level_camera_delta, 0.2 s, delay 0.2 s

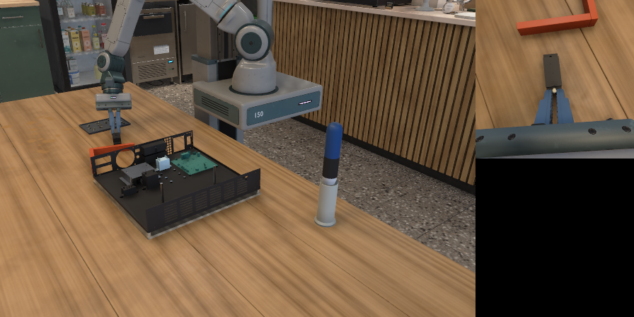R -395 526 1295, 9 88 -47, -96 -5 -27, 6. Base. Camera 1304, 0 43 90, 100 0 0

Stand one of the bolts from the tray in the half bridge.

R500501500500500500514 B500500500
